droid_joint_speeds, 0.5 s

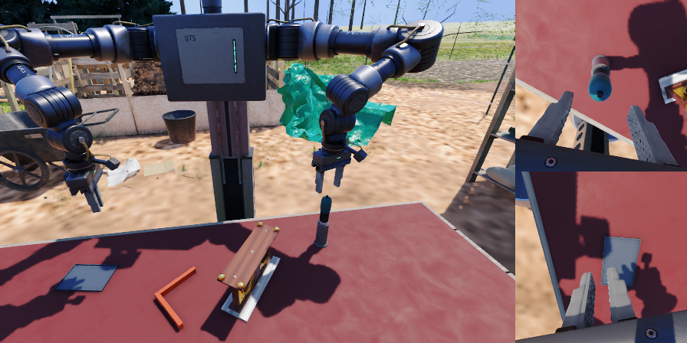R joints 94 39 -123 109 -60 -6 -131, 470 -301 238, 0 0 -100, 95 31 0, 16. L joints 91 60 -120 128 -66 -16 5, 357 375 243, 0 0 -100, 51 -86 0, 62. Torso joints 910. Base. Camera 1036 199 665, -88 -5 -48, -5 100 -2

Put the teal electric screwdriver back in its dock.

done
